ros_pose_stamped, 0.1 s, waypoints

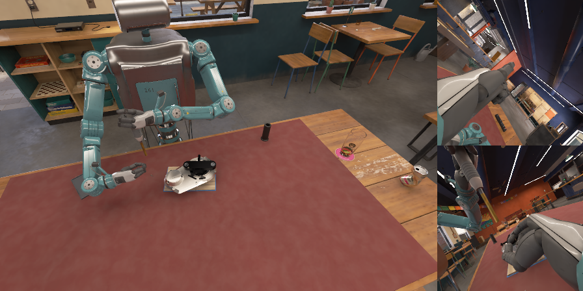R 433 -132 125, -65 74 -17, 69 67 29, 0, tips 18 38 106, 19 56 108, 6 44 71. L 418 -168 391, -30 -94 14, -95 28 -15, 0, tips 66 -94 80, 22 -40 74, 5 -41 74. Base. Camera 1105 17 850, -67 21 -71, 29 96 1
right_pose: {position: {x: 0.4328, y: -0.1320, z: 0.1252}, orientation: {x: -0.209, y: -0.735, z: -0.351, w: 0.541}}
right_gripper: {position: 0.0000}
right_thumb: {thumb_x: 0.0178, thumb_y: 0.0381, thumb_z: 0.1060}
right_index: {index_x: 0.0191, index_y: 0.0563, index_z: 0.1080}
right_middle: {middle_x: 0.0063, middle_y: 0.0439, middle_z: 0.0705}
left_pose: {position: {x: 0.4182, y: -0.1675, z: 0.3913}, orientation: {x: 0.347, y: -0.555, z: 0.490, w: 0.576}}
left_gripper: {position: 0.0000}
left_thumb: {thumb_x: 0.0662, thumb_y: -0.0945, thumb_z: 0.0796}
left_index: {index_x: 0.0216, index_y: -0.0396, index_z: 0.0742}
left_middle: {middle_x: 0.0046, middle_y: -0.0410, middle_z: 0.0743}
base: {forward: 0.0000, left: 0.0000, turn_left: 0.000}

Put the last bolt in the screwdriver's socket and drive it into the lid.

right_pose: {position: {x: 0.4312, y: -0.1310, z: 0.1199}, orientation: {x: -0.162, y: -0.784, z: -0.320, w: 0.506}}
right_gripper: {position: 0.0008}
right_thumb: {thumb_x: 0.0179, thumb_y: 0.0377, thumb_z: 0.1061}
right_index: {index_x: 0.0192, index_y: 0.0564, index_z: 0.1078}
right_middle: {middle_x: 0.0062, middle_y: 0.0439, middle_z: 0.0736}
left_pose: {position: {x: 0.4180, y: -0.1635, z: 0.3984}, orientation: {x: 0.348, y: -0.557, z: 0.489, w: 0.574}}
left_thumb: {thumb_x: 0.0641, thumb_y: -0.0956, thumb_z: 0.0798}
left_index: {index_x: 0.0225, index_y: -0.0404, index_z: 0.0688}
left_middle: {middle_x: 0.0048, middle_y: -0.0425, middle_z: 0.0686}
base: {forward: -0.0004, left: 0.0006, turn_left: 0.000}
